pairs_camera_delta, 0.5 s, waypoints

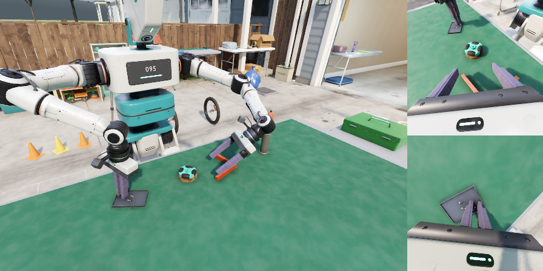R -298 213 774, -13 86 50, -84 -37 41, 13. L 53 115 886, -77 62 17, -19 -47 86, 103. Base. Camera 583, 2 -88 -48

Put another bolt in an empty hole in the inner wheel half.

R: position x=+0 y=+1 z=+1 rotation rx=-0.1 ry=+0.1 rz=-0.1 grip=-5 | L: position x=+0 y=+0 z=+0
